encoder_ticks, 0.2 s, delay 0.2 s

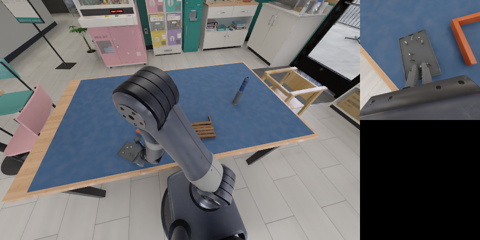R joints -51 39 127 -2 -26 1, 309 318 22, 39 51 -77, 80 -60 0, 12. Torso joints 430. Base. Camera 13 139 687, 59 -12 -80, -20 -98 0
1462,2492,3492,2026,1747,2056,12,430,0,0,2048

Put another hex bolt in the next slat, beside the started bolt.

1461,2501,3490,2030,1740,2053,12,430,0,0,2048
